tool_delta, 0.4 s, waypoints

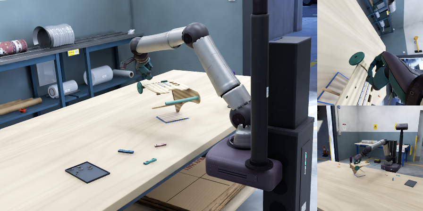R -70 432 1914, 46 87 20, -41 1 91, 0, tips 17 39 107, 19 51 108, 7 45 63, -10 43 56, -22 42 51. Base. Camera 622, -2 28 96, 100 6 0

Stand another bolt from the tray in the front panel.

R496512516499500500500t503517490i504484487m500500500r500500500l501500501 B500500500
